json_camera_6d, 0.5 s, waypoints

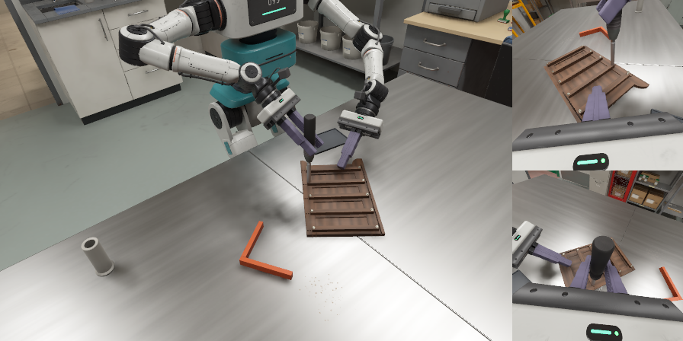R 159 -65 916, 69 73 4, -56 56 -61, 31. L 263 -19 1034, -44 89 -12, -80 -33 50, 0. Base. Camera 703, -8 -77 -64
{"right": {"position": [0.159, -0.065, 0.916], "rotation": [0.465, -0.393, -0.793, -0.560, 0.563, -0.607], "gripper": 0.031}, "left": {"position": [0.263, -0.019, 1.034], "rotation": [-0.408, -0.319, -0.856, -0.800, -0.327, 0.503], "gripper": 0.000}, "base": [0.000, 0.000, 0.000]}

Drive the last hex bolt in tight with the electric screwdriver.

{"right": {"position": [0.157, -0.070, 0.911], "rotation": [0.469, -0.383, -0.796, -0.561, 0.566, -0.604], "gripper": 0.000}, "left": {"position": [0.265, -0.011, 1.045], "rotation": [-0.416, -0.293, -0.861, -0.799, -0.334, 0.500], "gripper": 0.000}, "base": [0.000, 0.000, 0.000]}
